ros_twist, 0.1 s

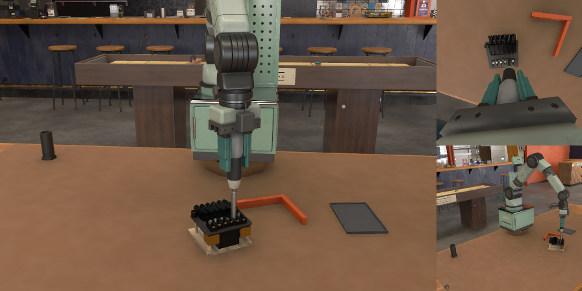R 461 27 188, -1 0 -100, -62 79 0, 35. Camera 1282 79 502, -94 -10 -32, -10 99 0

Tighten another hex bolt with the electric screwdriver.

twist: {linear: {x: 0.000, y: 0.000, z: 0.000}, angular: {x: 0.00, y: 0.00, z: 0.00}}
gripper: {position: 0.000}
